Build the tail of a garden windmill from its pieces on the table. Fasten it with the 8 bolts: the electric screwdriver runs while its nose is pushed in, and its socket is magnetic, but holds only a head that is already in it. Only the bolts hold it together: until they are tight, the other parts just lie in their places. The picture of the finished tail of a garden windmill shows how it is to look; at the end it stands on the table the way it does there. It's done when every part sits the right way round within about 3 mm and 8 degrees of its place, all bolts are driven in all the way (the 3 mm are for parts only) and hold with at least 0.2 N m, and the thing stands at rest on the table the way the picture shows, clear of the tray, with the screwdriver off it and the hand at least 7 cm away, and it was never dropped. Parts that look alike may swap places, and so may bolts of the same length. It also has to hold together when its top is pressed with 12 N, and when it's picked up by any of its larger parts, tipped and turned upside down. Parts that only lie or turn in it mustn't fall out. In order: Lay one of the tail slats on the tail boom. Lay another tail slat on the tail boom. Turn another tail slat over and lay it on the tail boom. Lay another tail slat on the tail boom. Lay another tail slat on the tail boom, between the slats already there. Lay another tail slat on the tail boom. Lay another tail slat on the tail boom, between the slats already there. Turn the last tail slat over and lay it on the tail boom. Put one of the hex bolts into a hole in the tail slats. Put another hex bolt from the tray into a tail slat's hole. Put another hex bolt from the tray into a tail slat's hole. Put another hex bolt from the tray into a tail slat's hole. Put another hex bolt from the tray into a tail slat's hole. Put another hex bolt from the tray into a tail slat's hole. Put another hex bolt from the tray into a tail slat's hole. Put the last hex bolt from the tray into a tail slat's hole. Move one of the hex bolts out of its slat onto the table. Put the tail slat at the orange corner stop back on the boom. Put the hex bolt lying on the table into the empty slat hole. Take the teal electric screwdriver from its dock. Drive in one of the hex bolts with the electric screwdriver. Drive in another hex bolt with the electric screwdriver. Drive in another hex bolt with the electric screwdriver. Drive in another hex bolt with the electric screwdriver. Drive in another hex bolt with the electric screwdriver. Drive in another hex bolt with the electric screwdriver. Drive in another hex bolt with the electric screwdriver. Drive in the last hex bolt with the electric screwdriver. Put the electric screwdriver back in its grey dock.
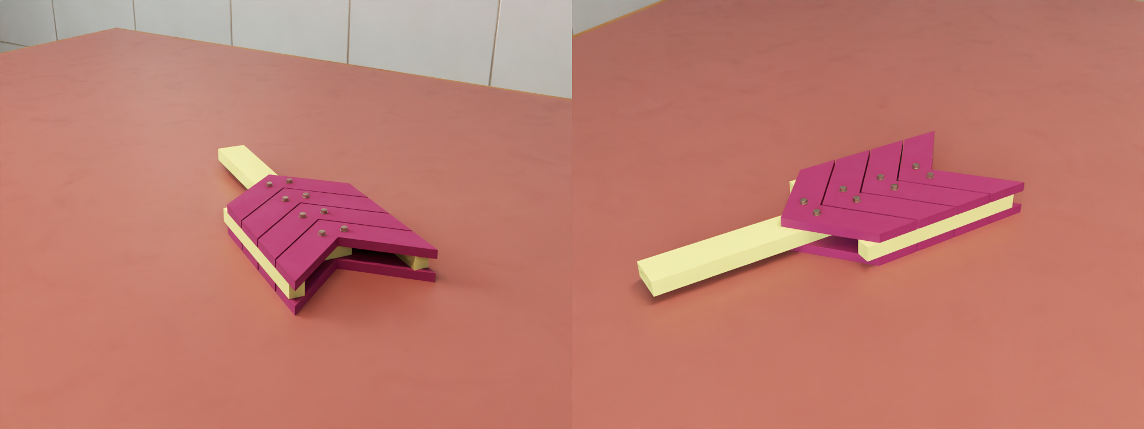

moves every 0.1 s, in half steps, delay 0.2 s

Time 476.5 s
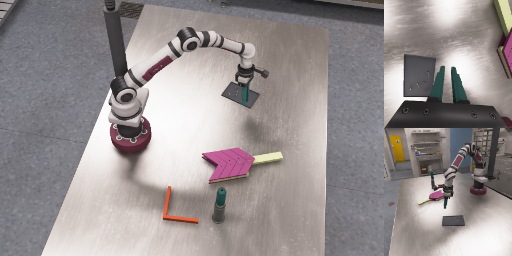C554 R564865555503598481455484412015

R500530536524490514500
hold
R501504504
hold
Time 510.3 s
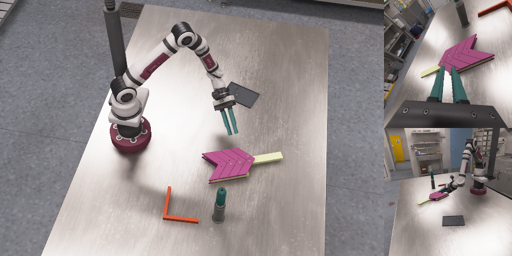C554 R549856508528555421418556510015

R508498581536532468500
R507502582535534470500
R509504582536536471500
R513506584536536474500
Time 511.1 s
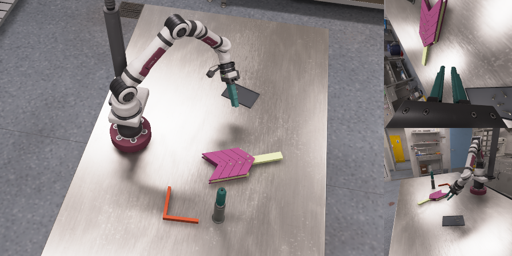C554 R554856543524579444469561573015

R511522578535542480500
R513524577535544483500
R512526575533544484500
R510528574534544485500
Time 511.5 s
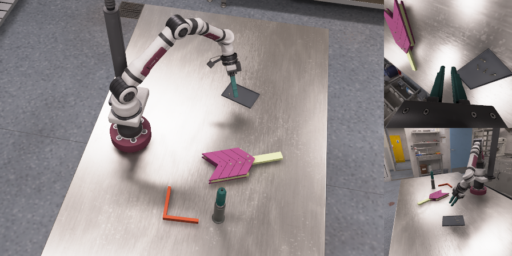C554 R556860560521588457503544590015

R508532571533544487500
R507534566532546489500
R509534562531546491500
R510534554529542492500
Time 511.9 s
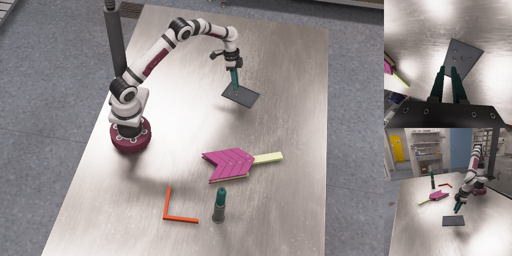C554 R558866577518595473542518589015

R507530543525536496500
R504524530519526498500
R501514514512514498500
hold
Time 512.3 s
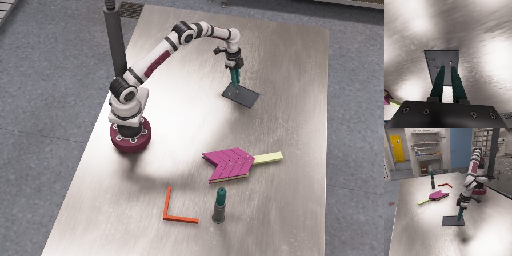C554 R559872586516597484563503577015

hold
hold
hold
hold
hold
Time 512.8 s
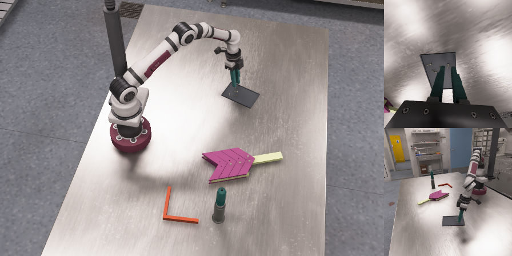C554 R559873587516598486566500575015

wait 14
R500500500500500500495
hold
hold
hold
R498504501
R498516501
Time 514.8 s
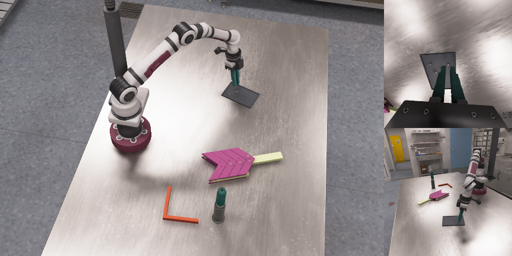C554 R559873587516598486566500575010

R498524501500498500500
R498522501
R498518501
R500510500
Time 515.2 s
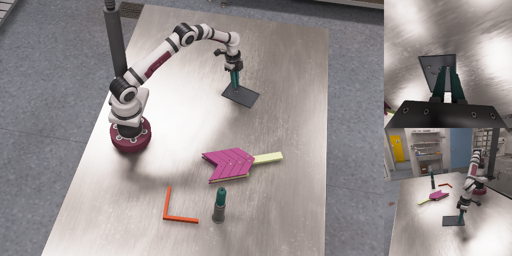C554 R559877587516598486565500576010

R502504499
R502504499
R500506500
R500506500
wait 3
R500506500500500500490
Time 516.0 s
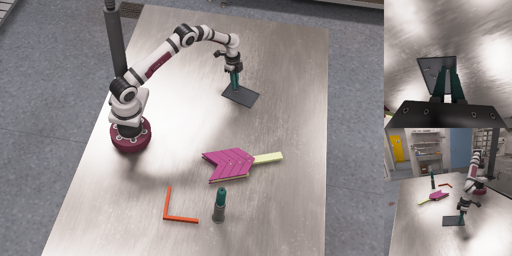C554 R559878587516598487565500576010

hold
hold
R500504500
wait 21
R500502497
R501492494498498501500
R498482488494492502500
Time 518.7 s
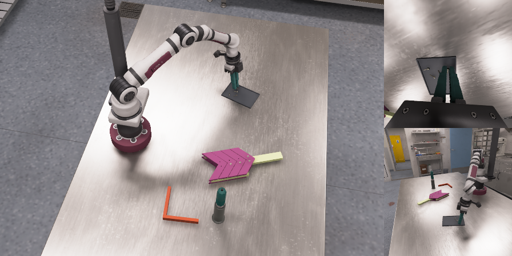C554 R559878588516598487565499576006

R494474474488484507500
R491474456482474512500
R488476440475466517500
R485480427472460520500
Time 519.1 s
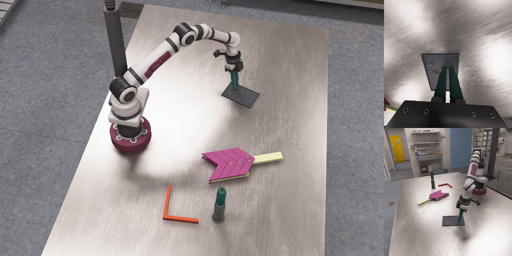C554 R558874583514597482558506581006

R483482418469458522500
R481480413469458525500
R480484411471458528500
R479486407473460530500
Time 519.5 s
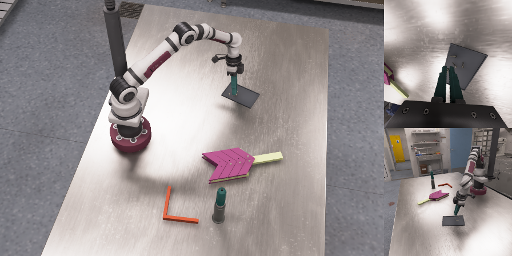C554 R556870570509595469533526590006

R478486405471460531500
R479488404472460532500
R481488405473462534500
R481488403473464537500
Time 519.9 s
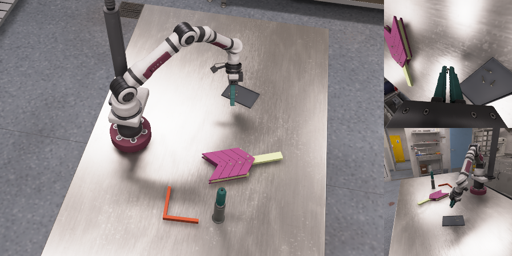C554 R551867551502588453497547588006

R478492399474466538500
R479494397476466540500
R477494398477468542500
R477494403478468543500
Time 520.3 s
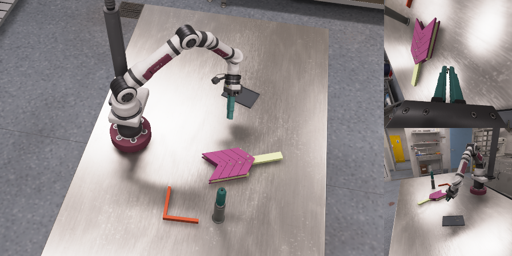C554 R547866530495578437461556573006

R479496407479470545500
R482498407479472547500
R483500408479474547500
R483502411481474546500
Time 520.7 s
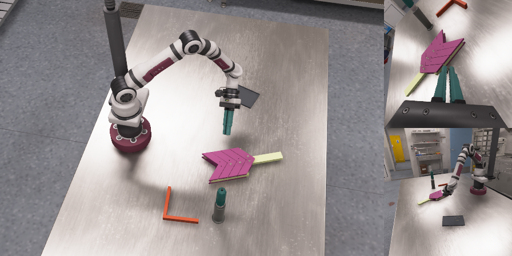C554 R542865509488565425429548552006

R483502418482476548500
R485502427483480549500
R488504438485482545500
R491506451487486536500
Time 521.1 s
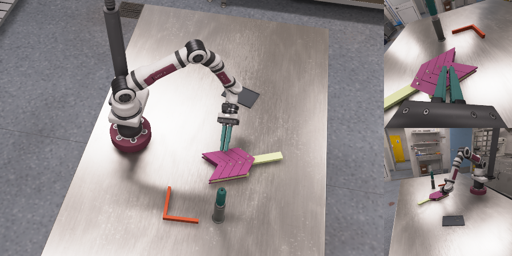C554 R538865490483549414408524532006

R493508469490490523500
R498510484496496514500
R499508496498498507500
R500504500
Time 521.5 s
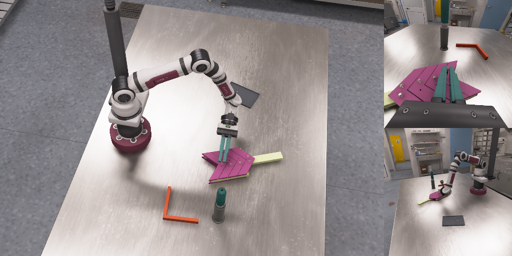C554 R536866479480536409402501521006

hold
hold
hold
hold
hold
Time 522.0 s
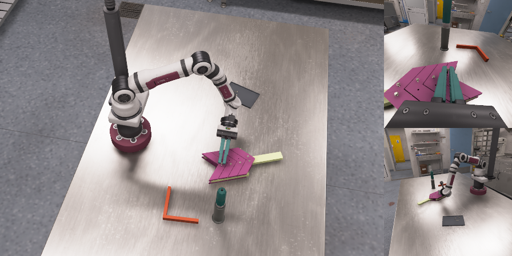C554 R536867478480534408402498521006

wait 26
R499502498
R499506498
R499506498
R500506500
R500504500
R500504500
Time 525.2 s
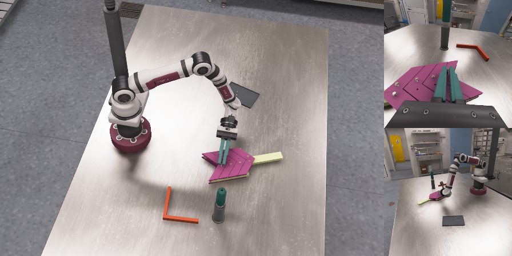C554 R536868478480534408402498521006

hold
R500502500
hold
hold
R500504500
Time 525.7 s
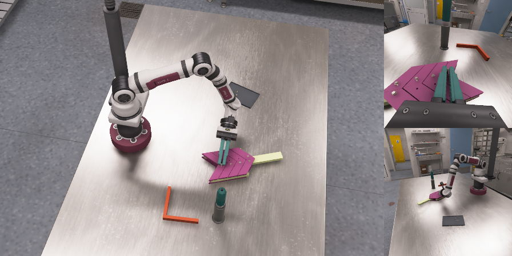C554 R536869478480534408402498521006

R501504502
hold
R498504501
R499504498
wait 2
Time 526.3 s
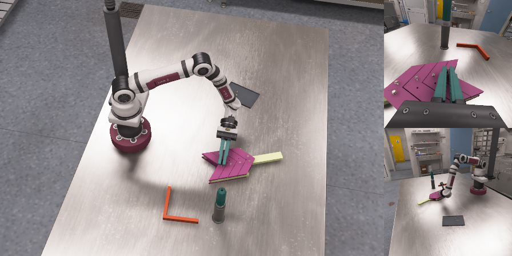C554 R536870478480534408402498521006

R500502500
hold
hold
hold
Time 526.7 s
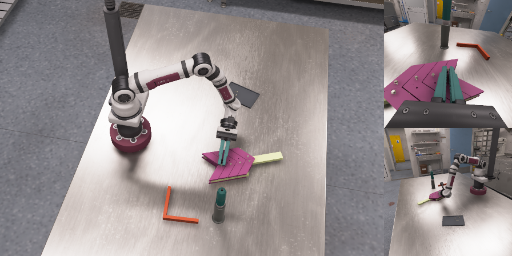C554 R536870478480534408402498521006

hold
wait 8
R500502503
R498504501
R500504500500500500514
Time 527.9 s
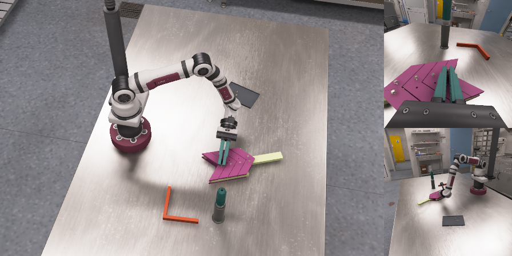C554 R536870478480534408402498521006

R500502500500500500504
hold
hold
hold
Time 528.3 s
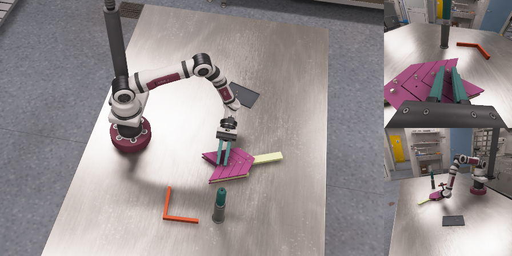C554 R536871478480534408402498521020

hold
hold
hold
hold
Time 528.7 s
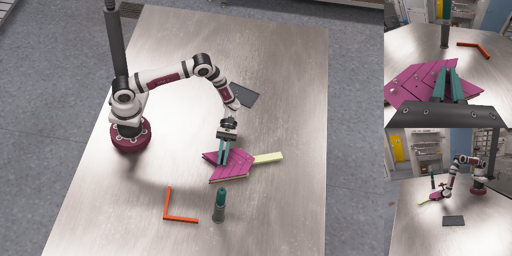C554 R536871478480534408402498521010

hold
hold
hold
hold
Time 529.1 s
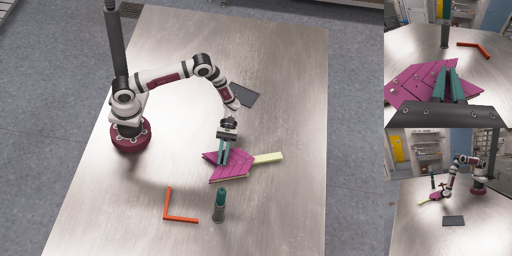C554 R536871478480534408402498521010

hold
hold
hold
hold
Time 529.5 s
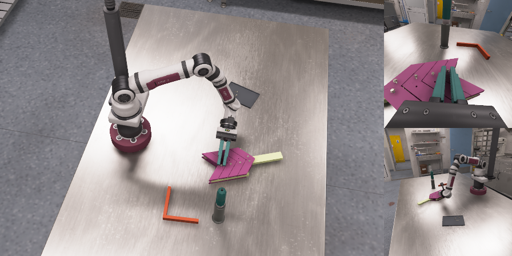C554 R536871478480534408402498521010

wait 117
R500498500
R501494502
R501490504502500499505
R502484512502504493500
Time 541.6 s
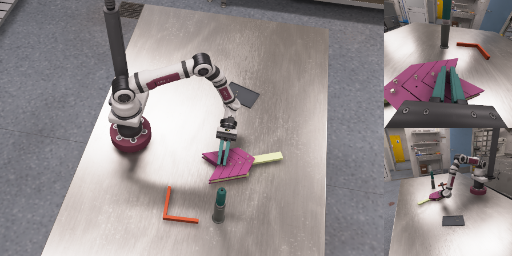C554 R536870478480534408402498521010

R504478517502506483500
R506474526503510472500
R506472536506516462500
R507474543506520457500
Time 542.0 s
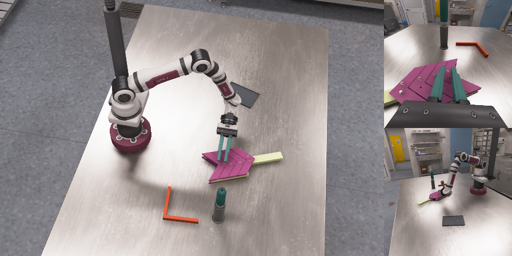C554 R537866481481537409403507523015

R507476548507524454500
R507478551508526453500
R506482552508526453500
R507484553507528454500
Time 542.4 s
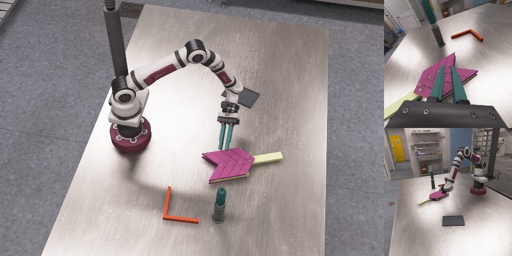C554 R538861491481548414415536539015

R511488555507530454500
R510490561508530455500
R507494563509532457500
R510494564509534457500
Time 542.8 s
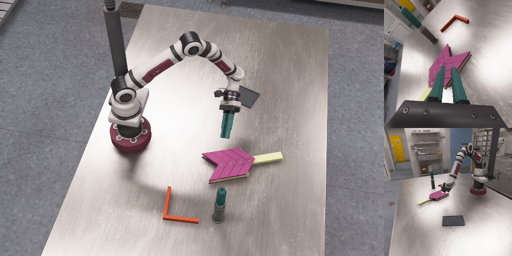C554 R540857503483559421442559556015

R512494562509534457500
R510496564510534458500
R507498566510536461500
R509502569510538461500
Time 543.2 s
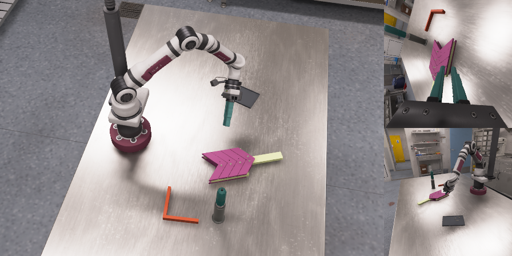C554 R543856517486569429479568570015

R511506571511540463500
R510508567511540463500
R508510565513540464500
R510512567512542467500
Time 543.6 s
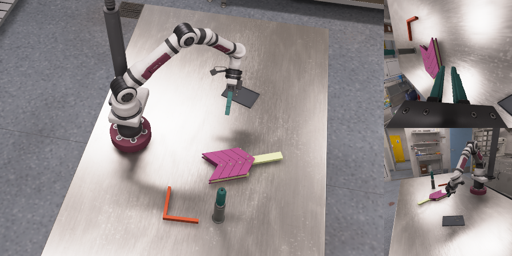C554 R545856532488577438519563575015

R510514567512544467500
R511516565512544467500
R510518564513544469500
R510520561513546472500
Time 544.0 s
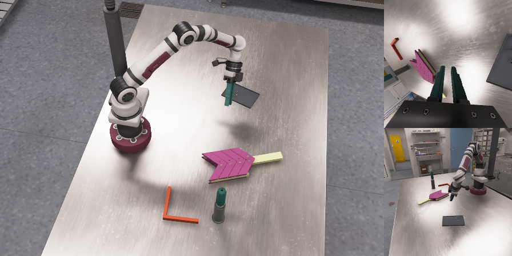C554 R547858546490585448557548567015

R510522561514546473500
R509526557514546473500
R510530554516548475500
R510532554515548478500
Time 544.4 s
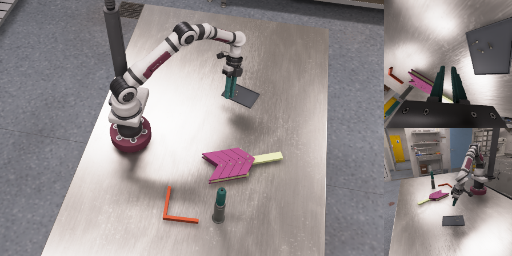C554 R549862559493591459585528546015

R508532552515548478500
R509534549515548480500
R508534545515544483500
R506528536513536487500
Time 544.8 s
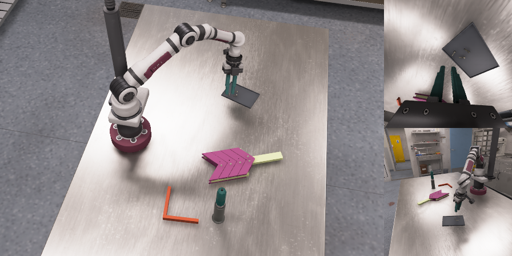C554 R550869570496595470599509514015

R504520525510528490500
R503510513
R501504504503504498500
hold
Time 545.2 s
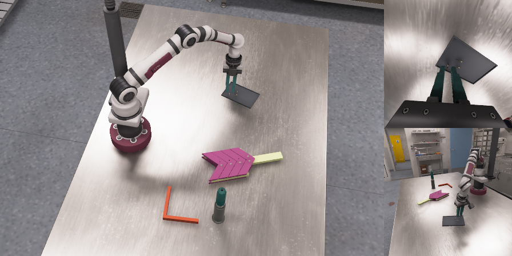C554 R551874577498597478599500489015

hold
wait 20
R500502500
R500510500500506500500
R497516500500512500500
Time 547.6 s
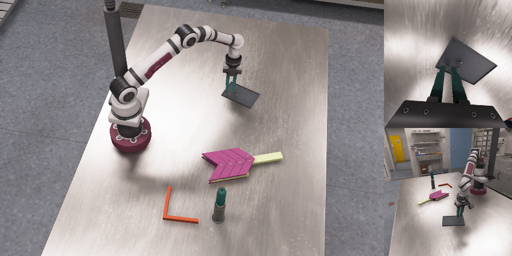C554 R551874577498598479599500489015

R497516500
R499512498500504500500
R502510499
R501508502
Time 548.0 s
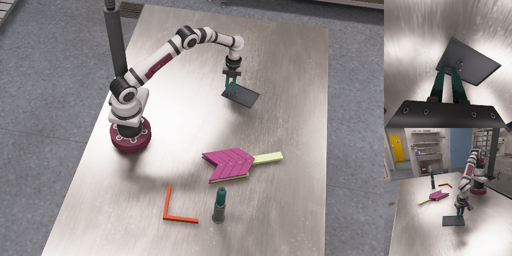C554 R551877577497598479599500484015

hold
R500504500
R500504500500500500485
hold
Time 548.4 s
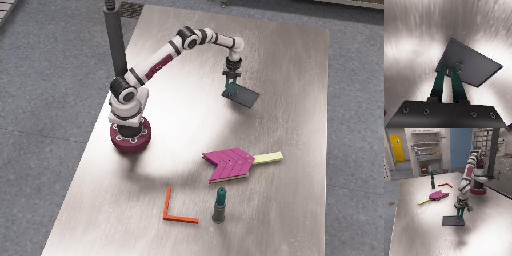C554 R551878577497598479598500483015

hold
hold
hold
hold
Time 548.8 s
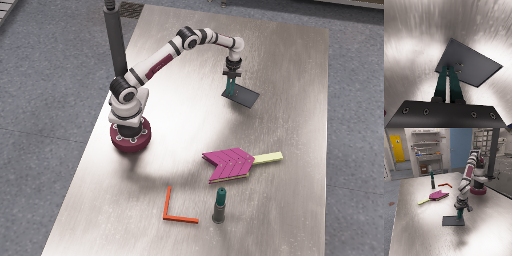C554 R551878577497598479598499482006

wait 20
R499498498500498500500
R499490496498496501500
R498480488497486505500
R495474478493476511500
R494476467491466517500
R492478455489458522500
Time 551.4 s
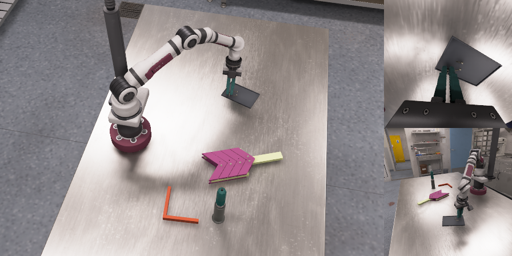C554 R551876576496597478599501487006

R490480449489454524500
R489482448487452526500
R488486443488452527500
R488488438490454529500
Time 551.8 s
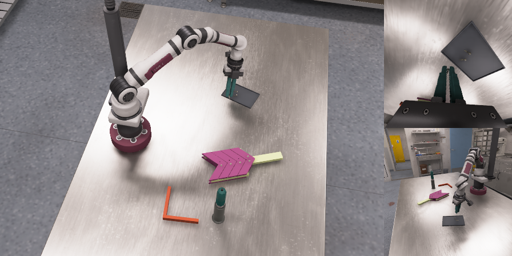C554 R549871567490595469597515517006

R490486436491454530500
R491484438492454532500
R492486435491456533500
R490486433492456535500
